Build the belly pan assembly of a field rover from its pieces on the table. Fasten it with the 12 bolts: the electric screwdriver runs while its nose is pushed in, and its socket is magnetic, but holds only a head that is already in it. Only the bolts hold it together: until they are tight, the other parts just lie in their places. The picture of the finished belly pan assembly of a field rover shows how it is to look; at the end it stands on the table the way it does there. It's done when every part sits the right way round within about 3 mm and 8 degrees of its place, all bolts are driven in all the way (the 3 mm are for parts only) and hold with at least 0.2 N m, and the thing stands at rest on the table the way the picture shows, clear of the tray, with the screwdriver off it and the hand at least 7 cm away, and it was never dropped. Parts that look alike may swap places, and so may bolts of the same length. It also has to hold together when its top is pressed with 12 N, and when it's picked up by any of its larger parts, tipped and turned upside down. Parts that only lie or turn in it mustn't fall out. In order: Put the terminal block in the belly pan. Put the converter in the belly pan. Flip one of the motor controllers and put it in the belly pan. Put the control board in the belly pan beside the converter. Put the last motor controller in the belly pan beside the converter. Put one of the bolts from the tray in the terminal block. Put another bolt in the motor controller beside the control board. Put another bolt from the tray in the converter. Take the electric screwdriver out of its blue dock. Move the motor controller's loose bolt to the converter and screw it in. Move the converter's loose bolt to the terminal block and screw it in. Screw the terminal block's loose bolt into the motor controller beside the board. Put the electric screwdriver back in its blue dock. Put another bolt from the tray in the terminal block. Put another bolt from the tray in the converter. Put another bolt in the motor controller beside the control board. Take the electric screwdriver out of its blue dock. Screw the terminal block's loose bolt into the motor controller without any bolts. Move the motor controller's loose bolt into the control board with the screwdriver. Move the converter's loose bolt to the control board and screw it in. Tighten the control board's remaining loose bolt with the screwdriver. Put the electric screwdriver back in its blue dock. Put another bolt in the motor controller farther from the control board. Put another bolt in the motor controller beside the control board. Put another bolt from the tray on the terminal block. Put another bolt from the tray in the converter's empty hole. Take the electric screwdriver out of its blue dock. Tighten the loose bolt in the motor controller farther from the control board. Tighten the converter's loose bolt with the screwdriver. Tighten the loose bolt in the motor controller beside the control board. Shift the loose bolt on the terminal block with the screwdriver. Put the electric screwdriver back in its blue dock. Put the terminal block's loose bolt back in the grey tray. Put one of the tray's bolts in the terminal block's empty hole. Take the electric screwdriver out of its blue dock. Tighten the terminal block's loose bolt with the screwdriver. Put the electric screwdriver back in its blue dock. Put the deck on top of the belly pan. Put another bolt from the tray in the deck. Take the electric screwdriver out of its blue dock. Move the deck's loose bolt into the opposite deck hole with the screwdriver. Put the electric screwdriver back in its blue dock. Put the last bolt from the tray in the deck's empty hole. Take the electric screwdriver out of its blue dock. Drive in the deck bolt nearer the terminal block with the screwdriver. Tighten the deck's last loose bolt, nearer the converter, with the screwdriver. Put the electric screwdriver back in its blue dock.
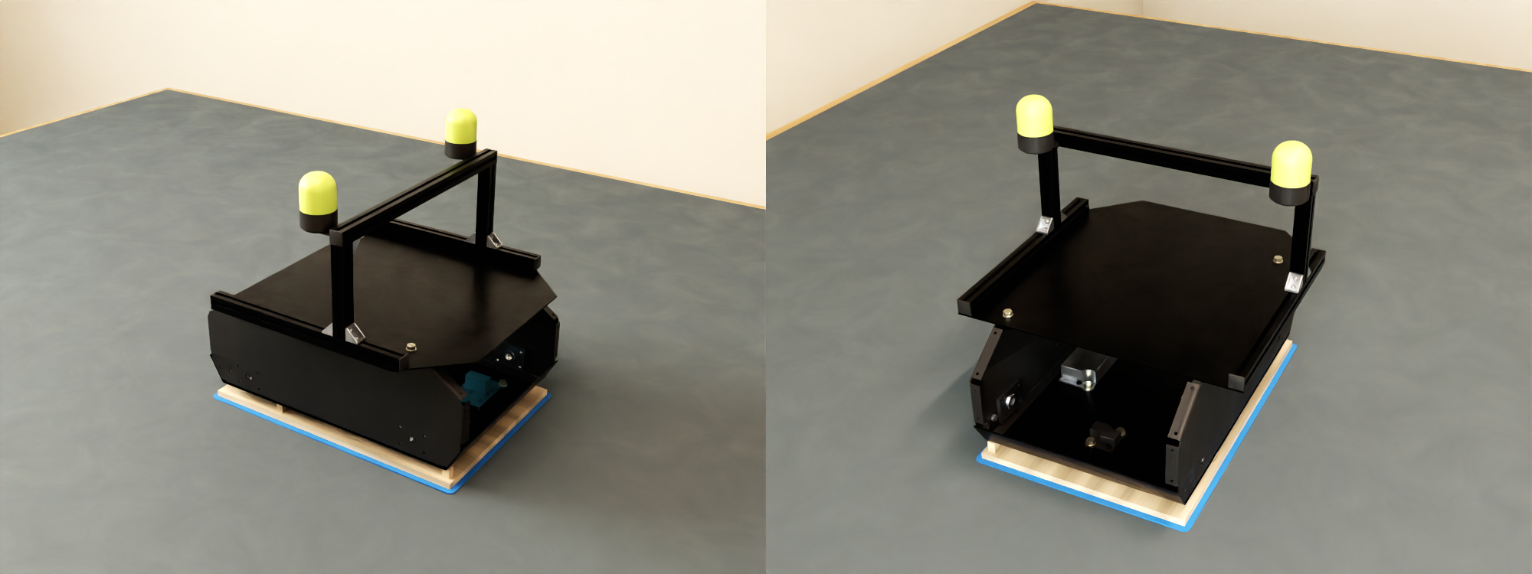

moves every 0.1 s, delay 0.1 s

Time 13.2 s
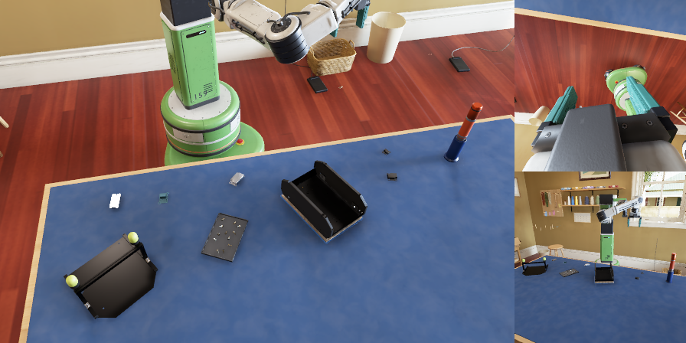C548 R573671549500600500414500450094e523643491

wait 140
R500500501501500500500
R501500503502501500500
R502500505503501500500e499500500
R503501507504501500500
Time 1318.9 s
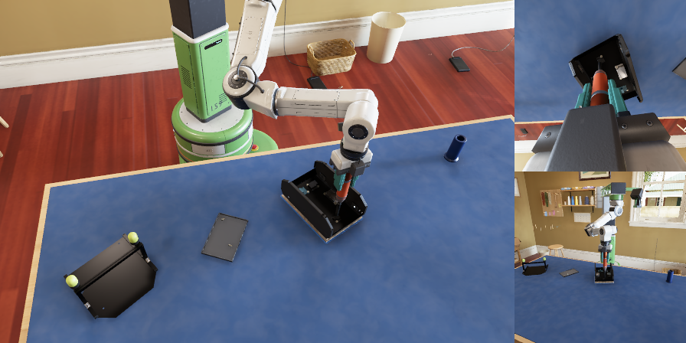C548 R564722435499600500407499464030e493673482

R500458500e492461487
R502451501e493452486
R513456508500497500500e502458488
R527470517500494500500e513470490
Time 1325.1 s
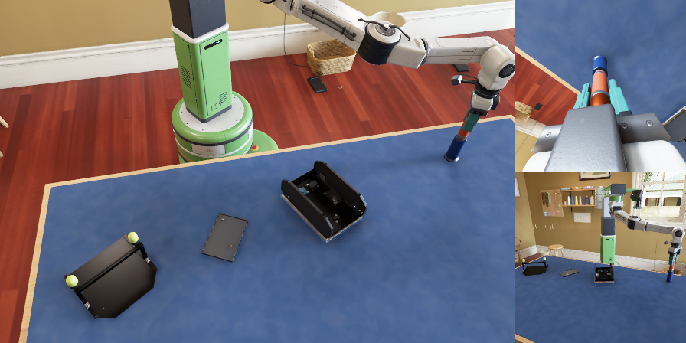C548 R672725500499600501462501407038e587656509

hold
hold
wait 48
R499495501
R499484501
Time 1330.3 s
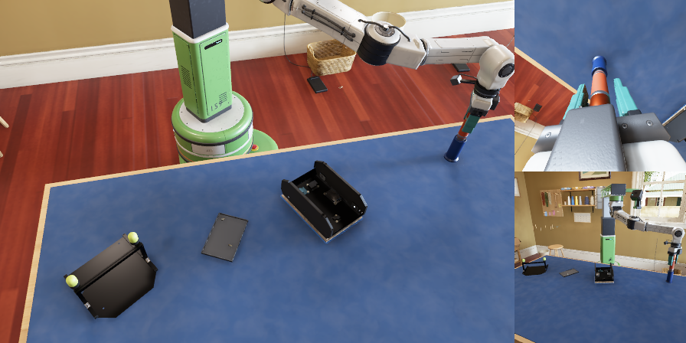C548 R672725500500600500462500407050e587656508

R500471500
R500462500e500478494
R500459500
R499460500
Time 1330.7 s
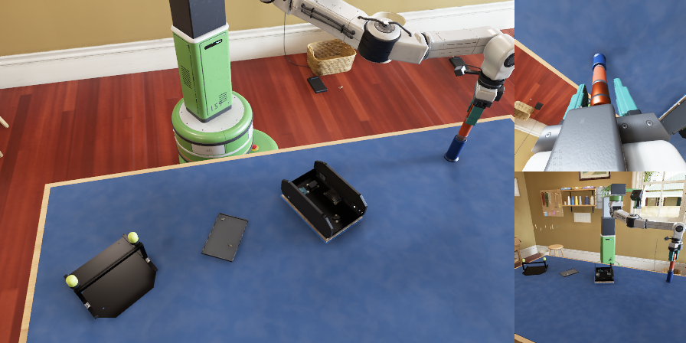C548 R672712500500600500462500407050e586648505

R499468501
R501475501
R501484501
hold
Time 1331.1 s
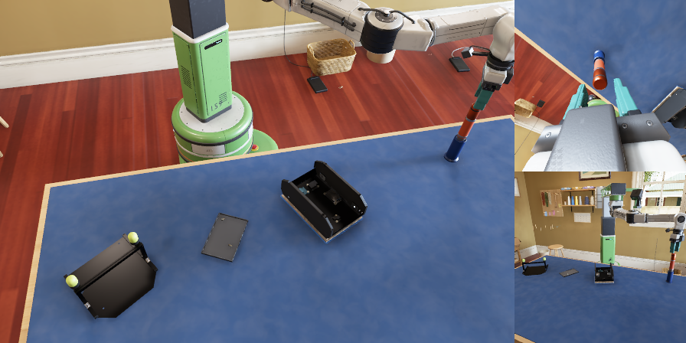C548 R672701500500600500462500407050e586644504

R500498500
hold
hold
hold
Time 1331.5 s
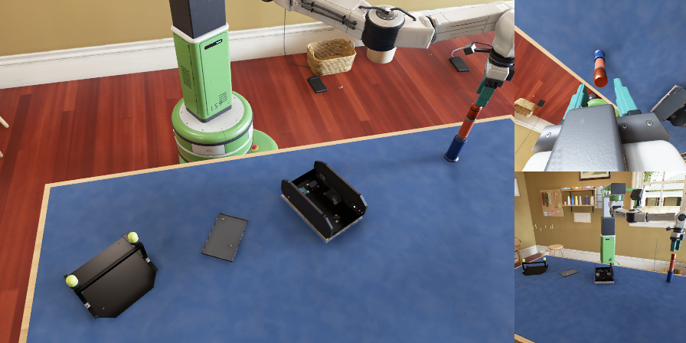C548 R672699500500600500462500407050e586643505

B499497500
B498489500
B495478500
B493468500
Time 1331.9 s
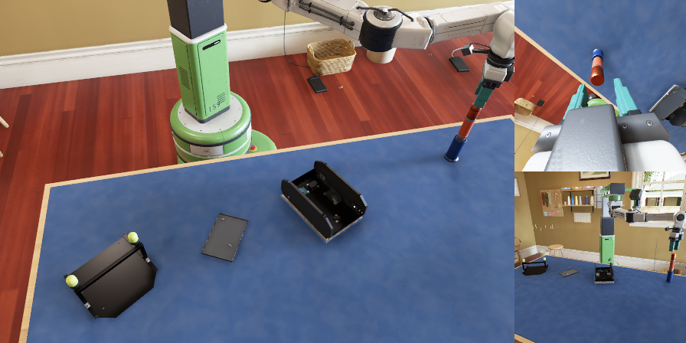C548 R669699499500600500462500407050e584643503

B491460500
B490453501
B489449501
B488448500
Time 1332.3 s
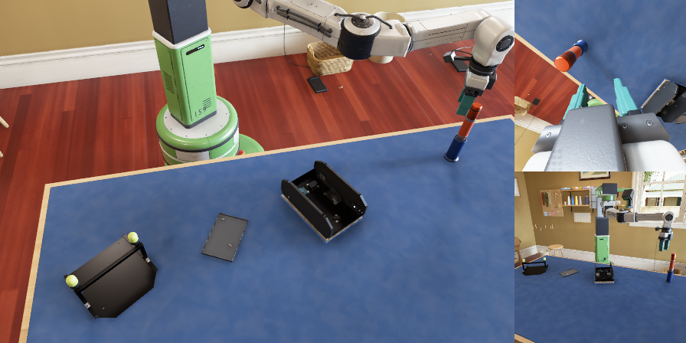C548 R650699487500600500462500407050e564643492

B489450500
B490454500
B492462500
B494472500
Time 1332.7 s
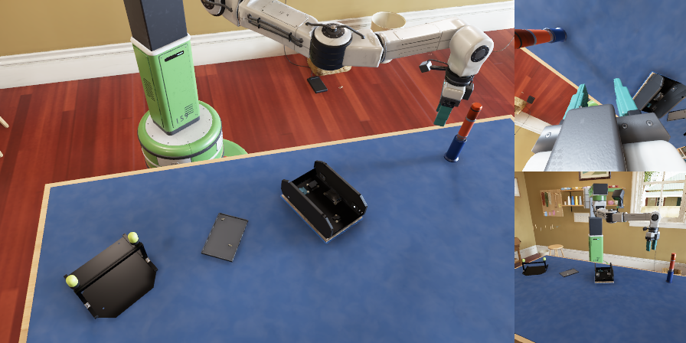C548 R632699477500600500462500407050e546643481

B496482500
hold
hold
hold
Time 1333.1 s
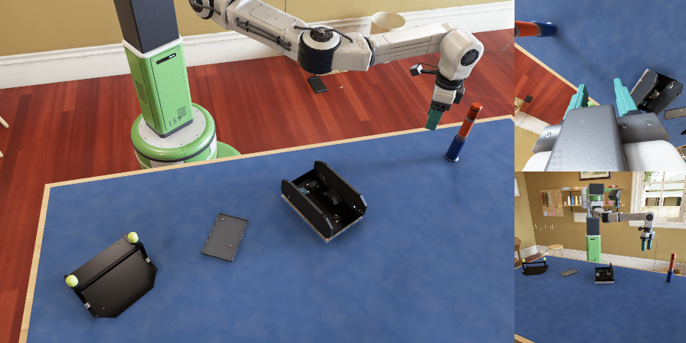C548 R628699475500600500462500407050e542643479

hold
hold
hold
hold
hold
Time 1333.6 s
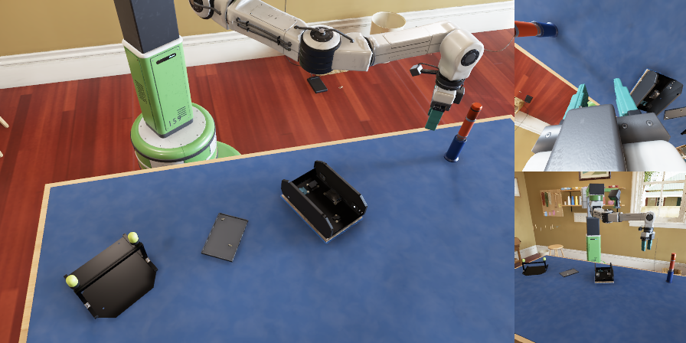C548 R628699475500600500462500407050e542643479

hold
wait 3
R500502500
R500507500
R500515500e500516500
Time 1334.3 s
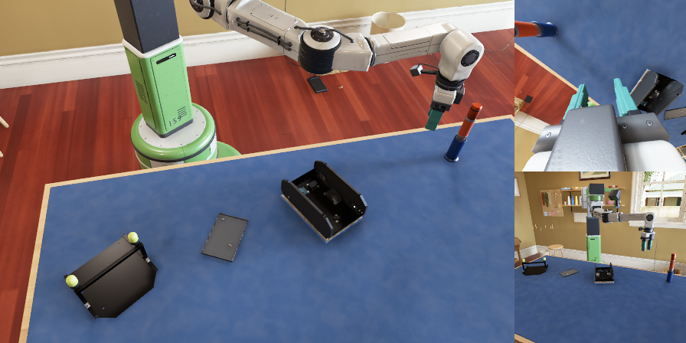C548 R628700475500600500462500407050e542643479

R500522500e500525499
R499527500e500529499
R500528500e500530499
R500532500e500533499
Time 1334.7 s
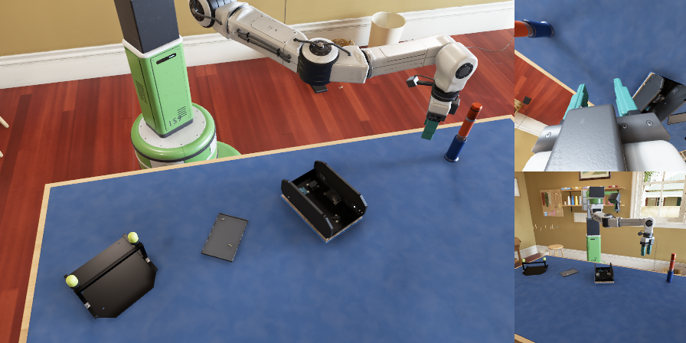C548 R628711475500600500462500407050e542656480

R500532500e500533498
R500530501e500531498
R500525500e500527497
R500520500e501522497
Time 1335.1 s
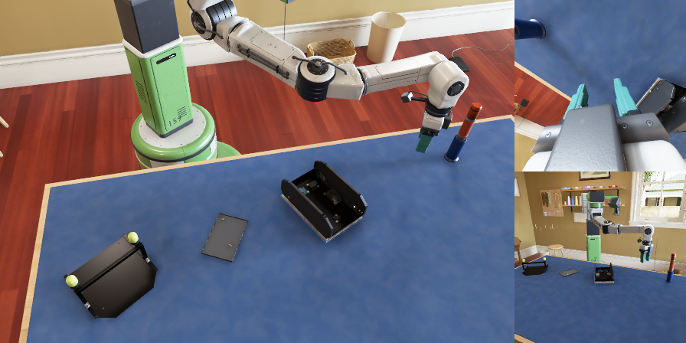C548 R628725475500600500462500407050e542668480

R500513500e501515496
R500506500
hold
hold
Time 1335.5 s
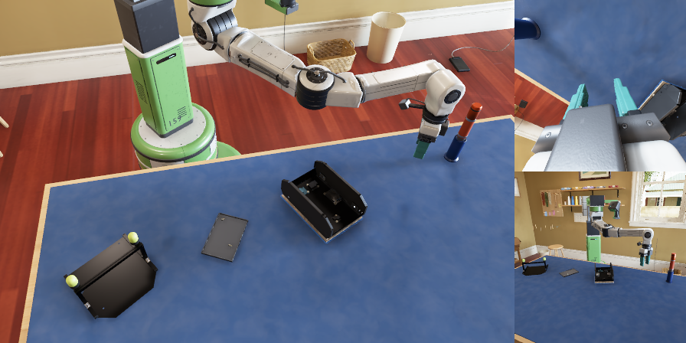C548 R628728475500600500462500407050e542672480

hold
hold
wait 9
R498500500500501500484
R487499495500503500500
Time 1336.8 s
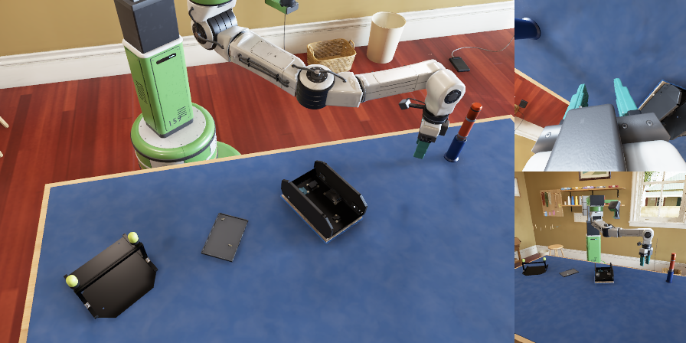C548 R628728475500600500462500407050e542672480

R473498489500507500500
R461498484500510500500
R454499482500512500500e455509463
R450500479500512500500
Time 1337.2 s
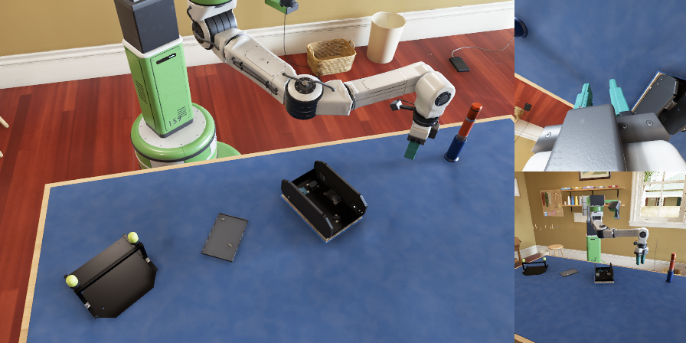C548 R618728471500600500454500411034e532675470

R449500478501513500500
R450501478501513501500
R451501478500513501500e454508480
R451500479500513501500e452503482
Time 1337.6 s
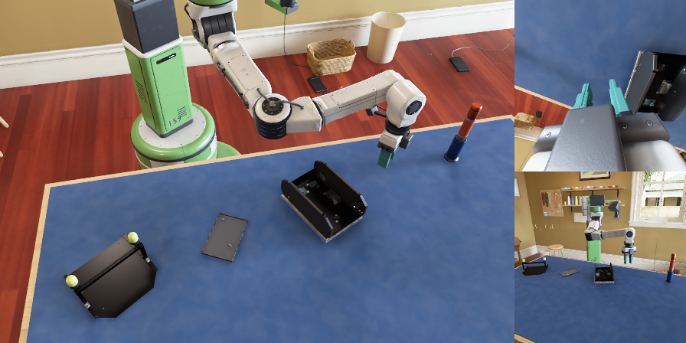C548 R597728462500600500438500421034e512680457

R450499480501513500500e450493482
R449500480501512500500e449493484
R448500479500512501500
R449501479500513501500
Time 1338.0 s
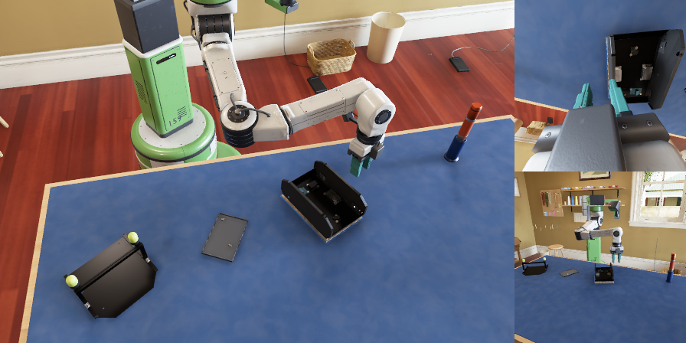C548 R573728452500600500423500436034e485680448

R450499478500513501500e453503497
R451499479500513500500e452492498
R452499480500513500500e452484499
R451499480501512501500
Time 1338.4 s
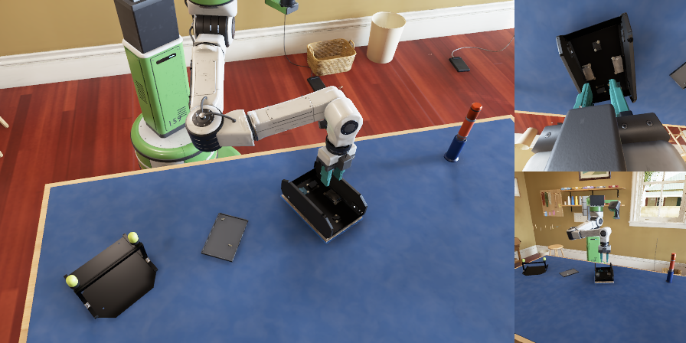C548 R554728443500600500413500450034e469680447

R451499480501512501500
R450499480500513500500e455500509
R449500480500513500500
R450500480500512500500
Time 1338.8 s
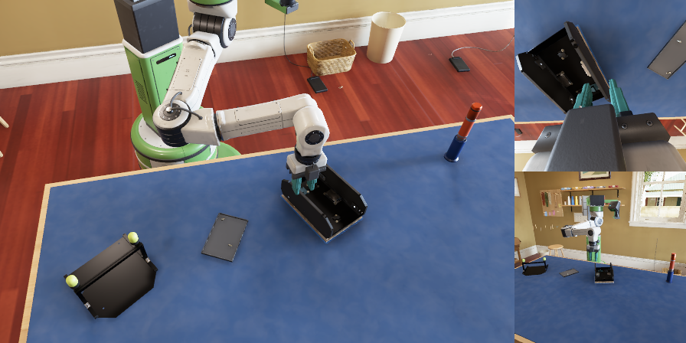C548 R533728435500600500406500467034e449678449

R451500480500512500500
R451499480500513501500e464498515
R451499479500513501500
R451500479500513500500
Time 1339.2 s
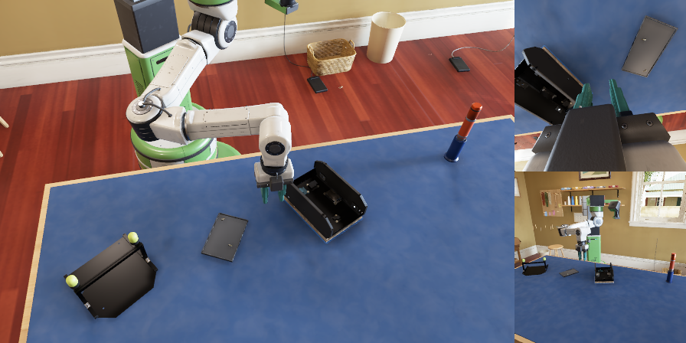C548 R512728426500600500401500485034e432678456

R450501480500513500500e470499518
R450501479500512500500
R450500478500512500500
R451499478500513501500
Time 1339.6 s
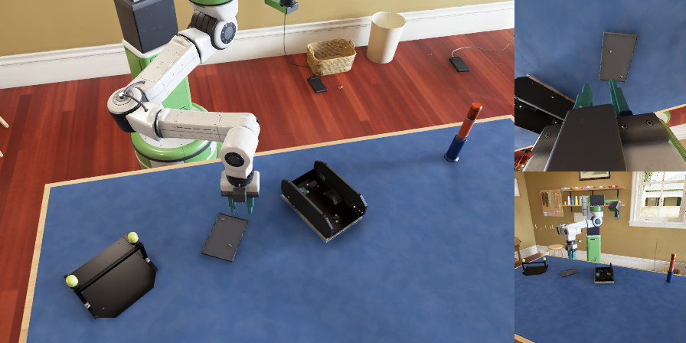C548 R491728417500600500400500504034e419678463

R451498480500513501500e482495514
R451499480500512500500
R451500480500513500500
R451501480500513500500e488498510
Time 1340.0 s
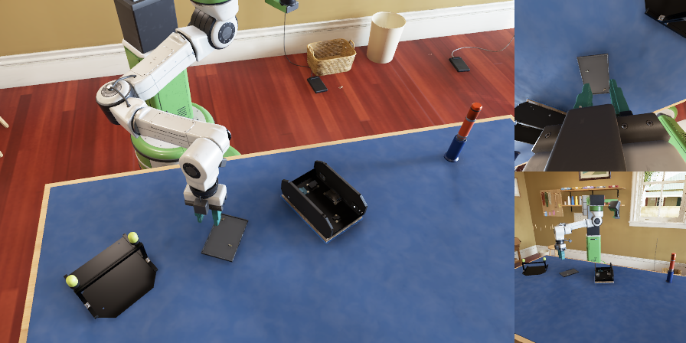C548 R469727408500600501403500523034e410677469

R450500479499513500500
R449500479499512501500
R450500479500512501500e495495503
R451500480500513500500
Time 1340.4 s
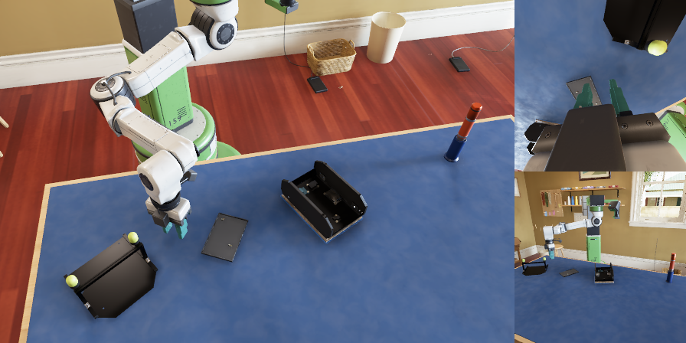C548 R446728397500600501410500543034e406676473

R453499480500513500500
R453498479500512501500e503492496
R452499479499512501500
R452502480499512500500
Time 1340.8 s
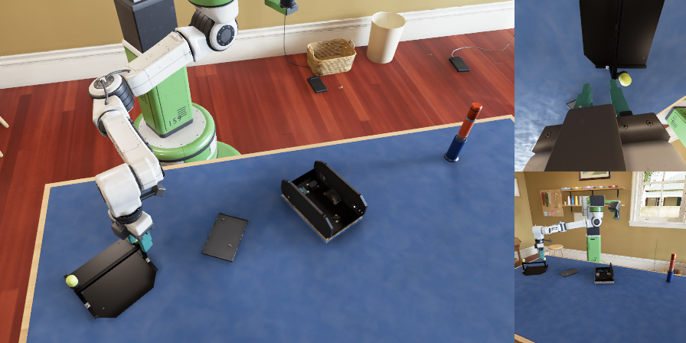C548 R428728390500600501418500557034e406674472

R456507482500511500500e514496488
R471515487500508501500
R486520494499504501500
R496516498
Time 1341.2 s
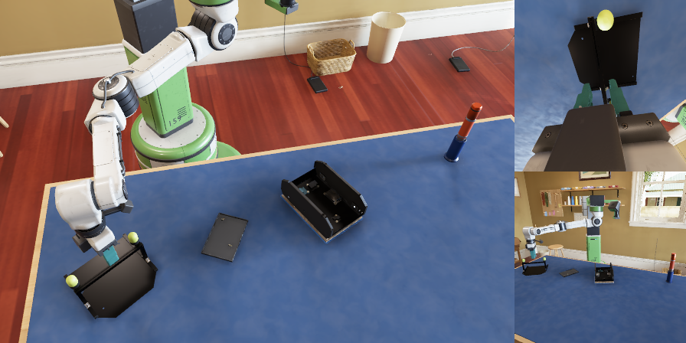C548 R410731382501600501428500569034e411673468

hold
hold
hold
R500500500
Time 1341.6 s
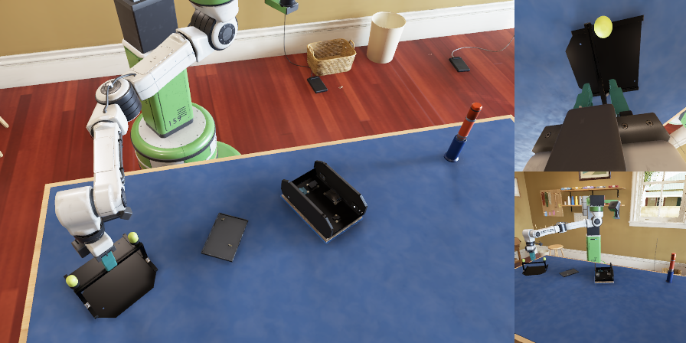C548 R409735382500600500429500570034e412675468

hold
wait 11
R500505500
R500516499
R501524498
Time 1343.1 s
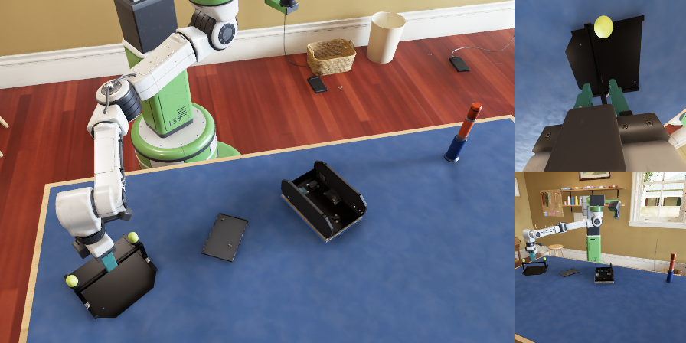C548 R409736382500600500429500570034e412675468

R501524499
R500518500
R500509500
hold
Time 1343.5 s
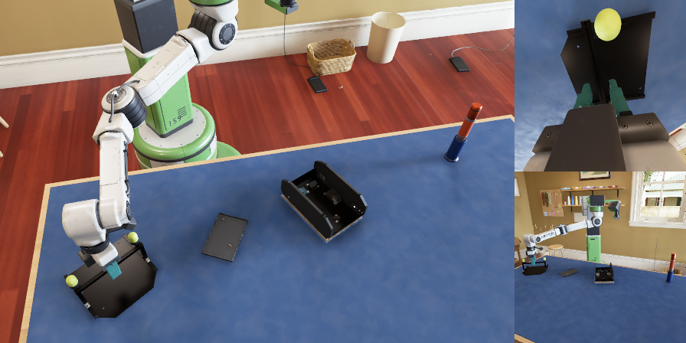C548 R409745381500600500429500570034e414680467

hold
R500499501500500500466
hold
R500500500
hold
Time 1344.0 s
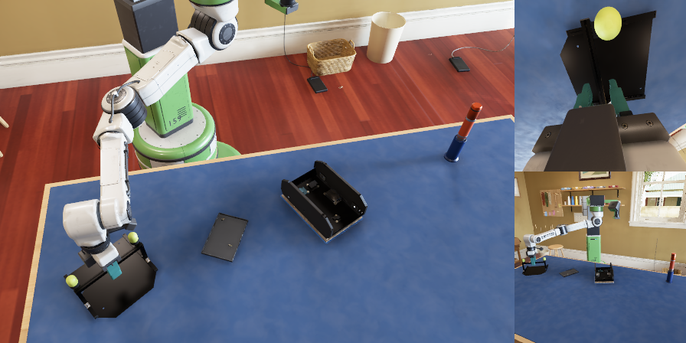C548 R409745381500600500429500570034e414681467

hold
hold
hold
hold
hold
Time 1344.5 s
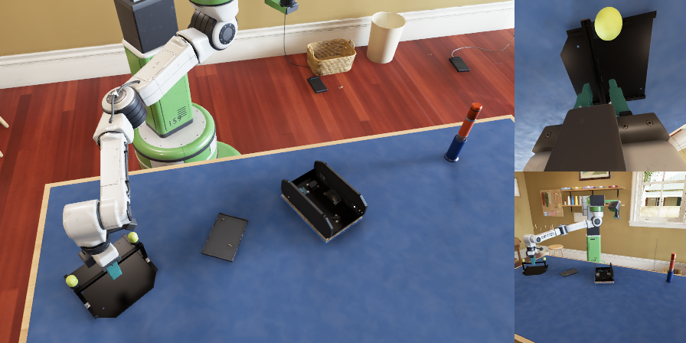C548 R409746381500600500429500570029e414681467

hold
hold
hold
hold
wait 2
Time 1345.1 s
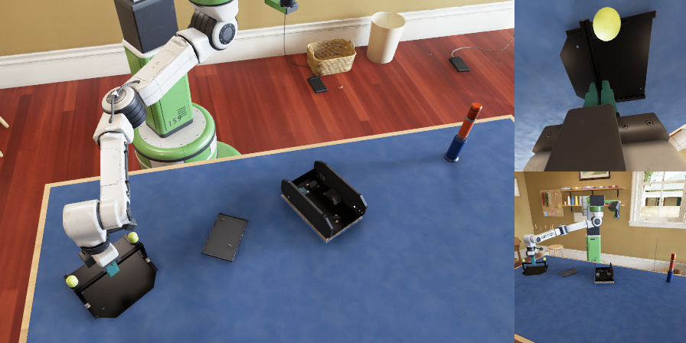C548 R409746381500600500429500570010e414681467

hold
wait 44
R500489501e497491500
R499475501
R499459500
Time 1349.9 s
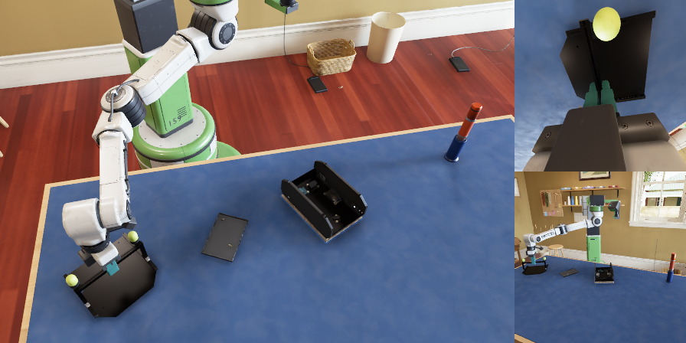C548 R409743381500600500429500570010e414680467

R500452501
R505449502500498500500e493473501
R512451503501493500500
R525461505501485500500
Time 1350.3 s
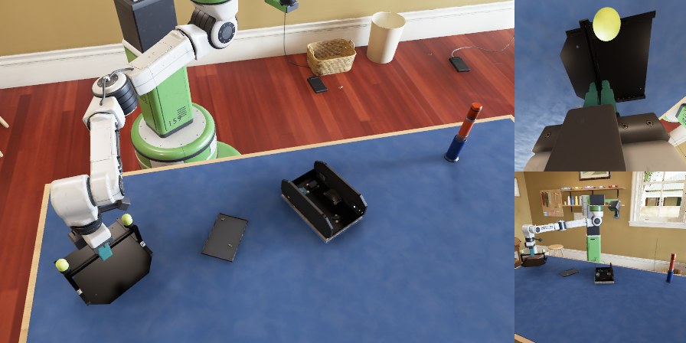C548 R410723382500600500427500568010e411670468

R539477510500478500500
R547490513500473500500e493498506
R550497515500471500500
R552499515501471500500
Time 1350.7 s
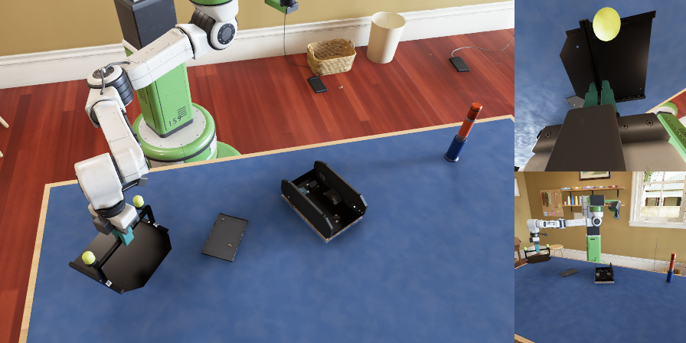C548 R427715386500600500408500540010e408666469

R552499514500471500500e504501497
R551501514500470500500
R551501514501471499500
R551502514501471499500e511501490
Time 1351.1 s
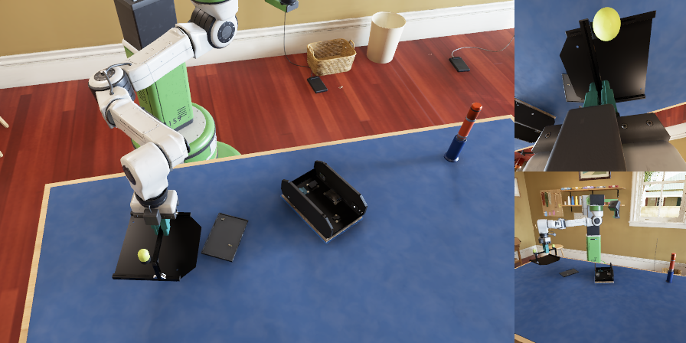C548 R452715393500600500400500492010e410668468

R551500514500471500500
R551499514500471500500
R550498514500471500500
R550498514500471500500e519497486
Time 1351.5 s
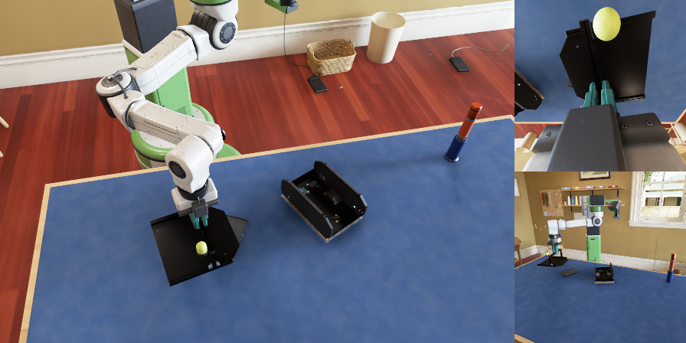C548 R471715398500600500411500455010e415668464

R552498513500471500500
R552499513500471500500
R551499514500471500500e526498485
R550500515500471500500
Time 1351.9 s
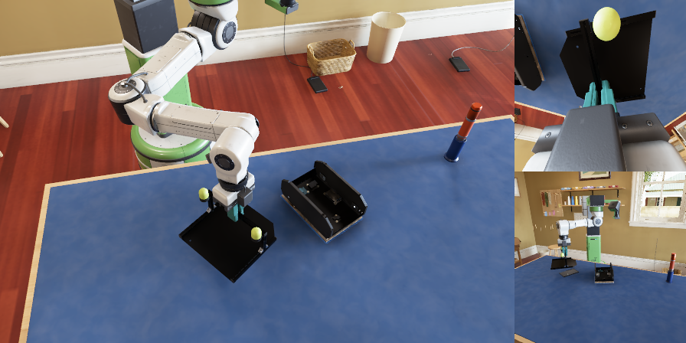C548 R496715405500600500443500418010e427667456

R550500514500471500500
R551500514500471500500e533498486
R551498513500471500500
R552499513500471500500
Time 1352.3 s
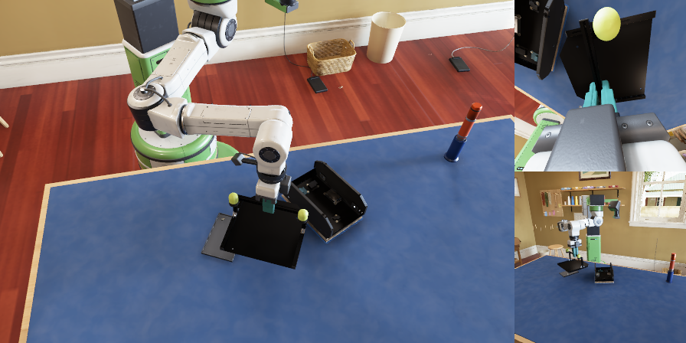C548 R517715411499600500483500401010e442666450

R552501514500471499500
R551499515500472499500e539496491
R551498515499472500500
R551499515499471500500
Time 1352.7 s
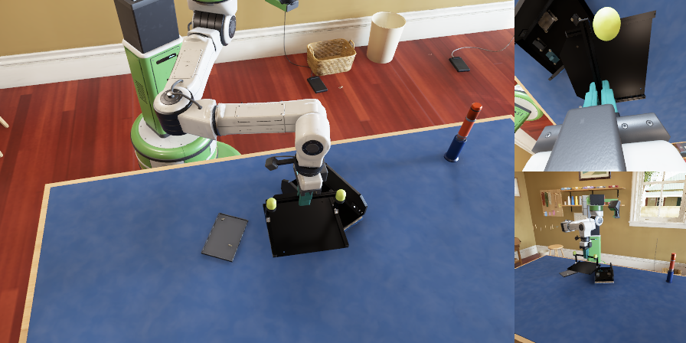C548 R537715417500600501521501402010e454666447

R549501514500472500500
R539504510500478499500
R527508507500484499500
R513507504500491500500
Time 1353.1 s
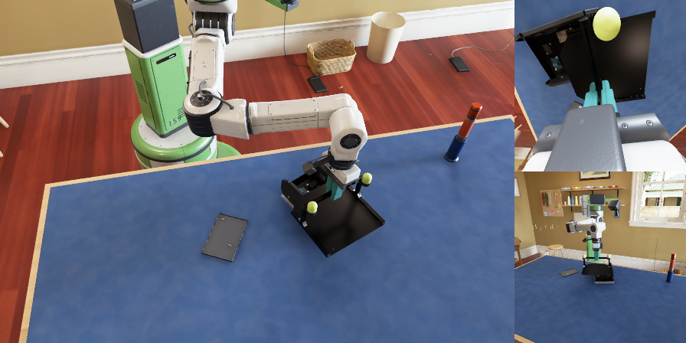C548 R556717422500600500555501417010e472666445

R505502502
hold
hold
R500499500
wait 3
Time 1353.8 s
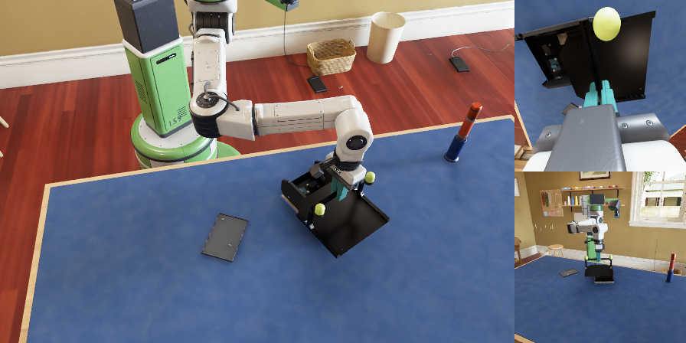C548 R558718423499600500559501420010e476667446

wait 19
R497499509
R494499520
R491500529499500500500
R490501533
